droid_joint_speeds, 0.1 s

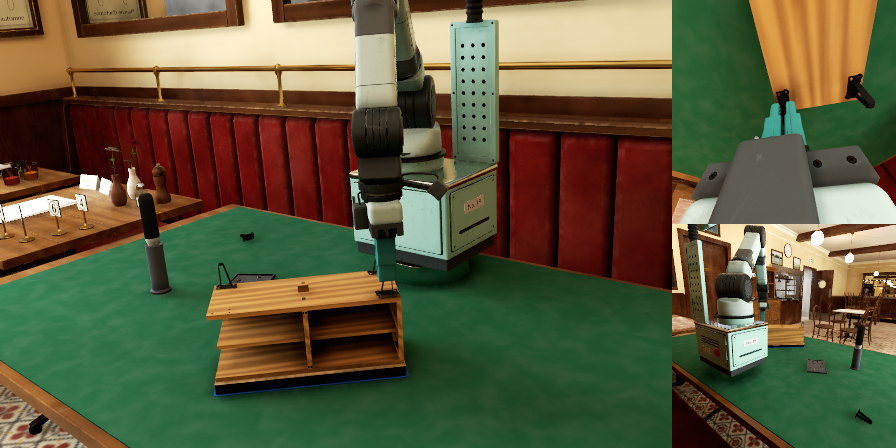R joints -27 38 6 107 -6 35 80, 403 214 178, 0 0 -100, -70 -72 0, 8. Camera 1178 846 573, -69 -66 -30, -67 74 -8

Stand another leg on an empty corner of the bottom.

[-0.01, 0.04, -0.01, -0.04, 0.00, 0.00, 0.01, 0.95]
